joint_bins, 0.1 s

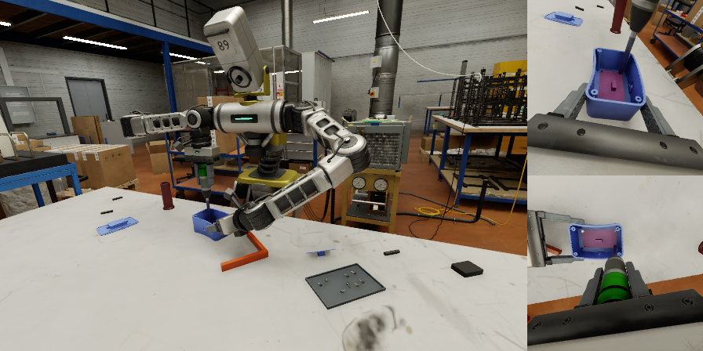R joints 88 26 -85 122 -90 95 -84, 315 -45 163, 1 0 -100, 1 -100 0, 35. L joints 69 43 -105 92 -28 49 -106, 357 38 42, -32 -85 -42, -94 35 0, 81. Torso joints 363. Base. Camera 934 491 406, -86 -44 -28, -44 90 -5

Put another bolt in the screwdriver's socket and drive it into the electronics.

128 128 128 128 128 128 128 57 128 128 128 128 128 128 128 164 128 128 128 128
